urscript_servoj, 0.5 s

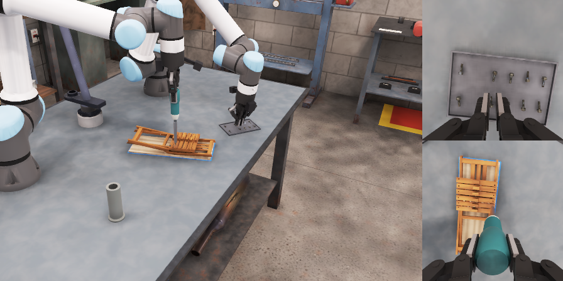R joints 30 4 102 108 90 4, 441 -48 247, 3 1 -100, 43 -90 0, 34. L joints 6 23 108 120 95 155, 564 254 44, -17 11 -98, 53 85 0, 8. Camera 1077 -1069 772, -38 78 -51, 89 45 3
servoj([0.5183, 0.0625, 1.7784, 1.8867, 1.5687, 0.0730]) # right
rq_move(154) # right
servoj([0.1055, 0.4063, 1.8772, 2.1007, 1.6637, 2.6970]) # left
rq_move(231) # left

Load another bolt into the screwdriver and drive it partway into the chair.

servoj([0.5185, 0.0618, 1.7770, 1.8850, 1.5691, 0.0733]) # right
rq_move(255) # right
servoj([0.1079, 0.4235, 1.8898, 2.1302, 1.6631, 2.6995]) # left
rq_move(228) # left
